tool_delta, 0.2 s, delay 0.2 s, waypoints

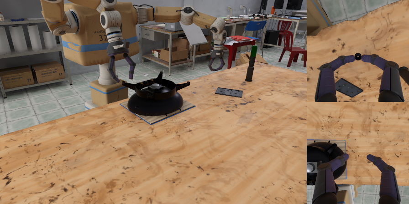R -123 322 903, 20 94 -27, -80 0 -60, 46, tips 0 -31 146, 0 31 147. L 417 486 1491, 0 100 0, 93 0 38, 13, tips 0 16 129, 0 -14 130. Base. Camera 542, 0 43 90, 100 0 0

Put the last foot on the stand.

R500501500500500500501i500500500 L500500500500500501498t500500499i500501500 B501490445
